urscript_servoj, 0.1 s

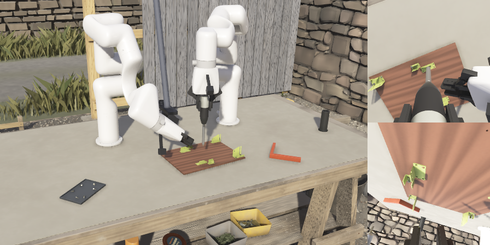R joints 1 4 14 145 81 49 21, 424 -95 110, 4 79 -61, -95 -15 -27, 16. L joints 50 19 -10 84 4 77 22, 489 -51 281, 0 -1 -100, -30 -95 1, 34. Camera 1772 -747 765, -84 40 -36, 43 91 1
servoj([0.0129, 0.0612, 0.2366, 2.5321, 1.4099, 0.8639, 0.3663]) # right
rq_move(209) # right
servoj([0.8648, 0.3370, -0.1768, 1.4615, 0.0678, 1.3444, 0.3758]) # left
rq_move(157) # left

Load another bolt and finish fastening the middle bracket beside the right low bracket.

servoj([0.0342, 0.0396, 0.2573, 2.5652, 1.4809, 0.8104, 0.0490]) # right
servoj([0.8039, 0.4840, -0.2088, 1.2502, 0.1052, 1.4124, 0.4697]) # left
rq_move(198) # left
